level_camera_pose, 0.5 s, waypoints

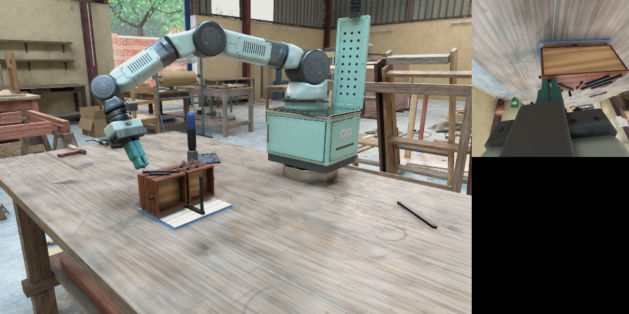R -260 255 899, 44 84 -30, 56 1 83, 6. Camera 389, 0 26 97, 100 1 0
R435564475544584470556501583006

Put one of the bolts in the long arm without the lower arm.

R435565475544584470556501583004
